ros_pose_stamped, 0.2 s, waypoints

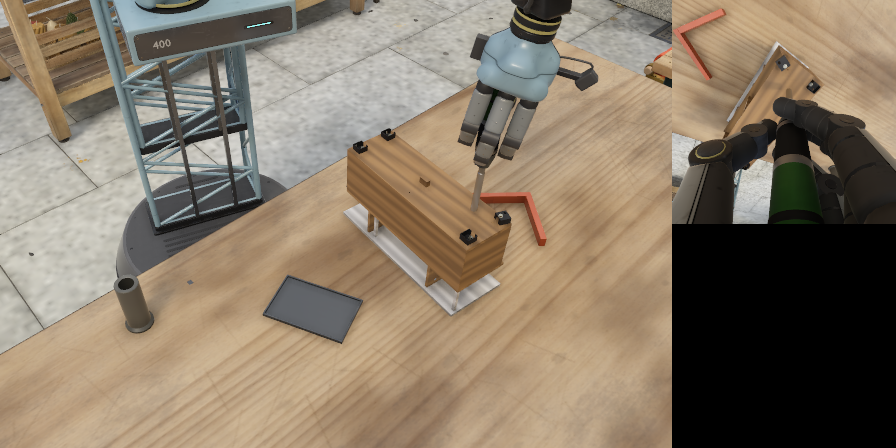R 774 314 1064, -4 -16 -99, 72 -69 8, 26, tips 0 -18 177, 30 -3 174, 0 31 178, -30 -3 174. Base. Camera 1377 -184 1638, -65 28 -71, 39 92 0
pose: {position: {x: 0.7744, y: 0.3142, z: 1.0638}, orientation: {x: 0.918, y: 0.388, z: -0.049, w: 0.065}}
gripper: {position: 0.0262}
thumb: {thumb_x: 0.0000, thumb_y: -0.0182, thumb_z: 0.1767}
index: {index_x: 0.0303, index_y: -0.0031, index_z: 0.1741}
middle: {middle_x: 0.0000, middle_y: 0.0312, middle_z: 0.1782}
ring: {ring_x: -0.0303, ring_y: -0.0026, ring_z: 0.1737}
base: {forward: 0.0000, left: 0.0000, turn_left: 0.000}

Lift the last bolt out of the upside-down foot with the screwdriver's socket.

pose: {position: {x: 0.7743, y: 0.3142, z: 1.0649}, orientation: {x: 0.918, y: 0.388, z: -0.049, w: 0.065}}
gripper: {position: 0.0112}
thumb: {thumb_x: 0.0000, thumb_y: -0.0022, thumb_z: 0.1698}
index: {index_x: 0.0303, index_y: -0.0028, index_z: 0.1741}
middle: {middle_x: 0.0000, middle_y: 0.0101, middle_z: 0.1721}
ring: {ring_x: -0.0303, ring_y: -0.0024, ring_z: 0.1745}
base: {forward: 0.0000, left: 0.0001, turn_left: 0.000}
